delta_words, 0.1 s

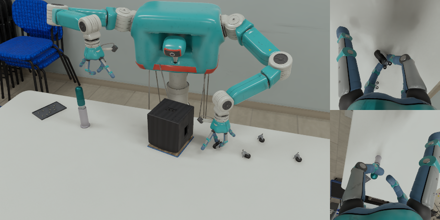R -301 632 1261, 0 100 -1, -58 -1 -81, 11, tips 0 -12 111, 97 0 108, 0 13 111, -96 0 108. L 228 907 1123, 0 100 0, -53 0 85, 15, tips 0 14 123, 89 0 115, 0 -14 123, -86 0 117. Base. Camera 1693, -1 55 84, 100 1 0

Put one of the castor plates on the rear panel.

R open 1t500500500i500500500m500500500r500500500 L right 3 down 2 away 2 close 15t500496498i501500499m500506497r496500497 B500500500
